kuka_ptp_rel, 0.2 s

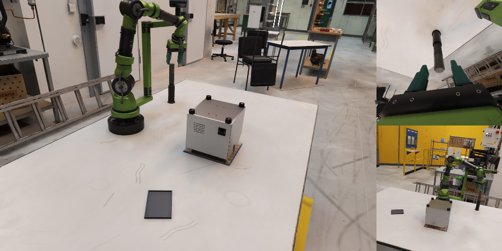R joints -28 6 50 104 -141 -77 128, 26 387 257, -30 22 -93, -58 -81 0, 56. Camera 752 -830 563, -40 80 -45, 88 47 5

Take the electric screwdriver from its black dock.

PTP_REL {A1 -1.05, A2 2.47, A3 0.37, A4 -0.62, A5 -1.80, A6 0.26, A7 -2.07}
